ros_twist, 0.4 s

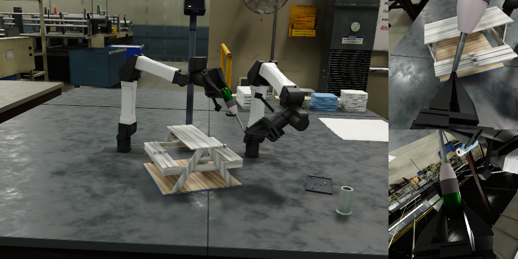R 284 155 324, 84 55 3, -53 79 31, 35. L 319 242 190, 22 -78 -59, -96 -5 -29, 2. Camera 1751 82 589, -96 -3 -27, -4 100 3

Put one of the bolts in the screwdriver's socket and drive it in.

right_twist: {linear: {x: -0.002, y: 0.000, z: 0.000}, angular: {x: -0.03, y: -0.07, z: 0.11}}
right_gripper: {position: 0.025}
left_twist: {linear: {x: -0.001, y: 0.000, z: 0.001}, angular: {x: 0.00, y: 0.00, z: 0.00}}
left_gripper: {position: 0.000}
